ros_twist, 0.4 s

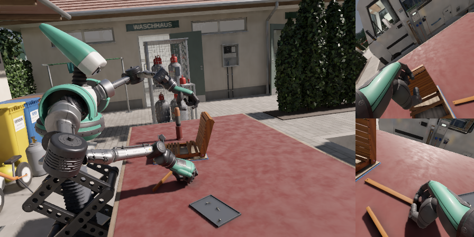R 483 -220 0, 6 38 -92, 99 -16 0, 2, tips 18 34 107, 19 56 108, 6 45 63, -10 43 56, -22 42 51. L 560 16 243, 10 -15 -98, -99 6 -11, 12, tips 17 -28 106, 17 -66 108, 6 -43 74, -10 -40 66, -21 -39 59. Base. Camera 358 -1144 481, 12 97 -22, 99 -14 -9

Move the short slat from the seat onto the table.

right_twist: {linear: {x: 0.000, y: -0.010, z: -0.002}, angular: {x: 0.00, y: 0.00, z: 0.00}}
right_gripper: {position: 0.000}
right_thumb: {thumb_x: -0.003, thumb_y: 0.000, thumb_z: 0.000}
right_index: {index_x: 0.000, index_y: 0.000, index_z: 0.000}
right_middle: {middle_x: 0.000, middle_y: 0.000, middle_z: 0.000}
right_ring: {ring_x: 0.000, ring_y: 0.000, ring_z: 0.000}
right_little: {little_x: 0.000, little_y: 0.000, little_z: 0.000}
left_twist: {linear: {x: 0.000, y: 0.000, z: 0.000}, angular: {x: 0.00, y: 0.00, z: 0.00}}
left_gripper: {position: 0.012}
left_thumb: {thumb_x: 0.000, thumb_y: 0.000, thumb_z: 0.000}
left_index: {index_x: 0.000, index_y: 0.000, index_z: 0.000}
left_middle: {middle_x: 0.000, middle_y: 0.000, middle_z: 0.000}
left_ring: {ring_x: 0.000, ring_y: 0.000, ring_z: 0.000}
left_little: {little_x: 0.000, little_y: 0.000, little_z: 0.000}
cmd_vel: {linear: {x: 0.000, y: 0.000}, angular: {z: 0.000}}
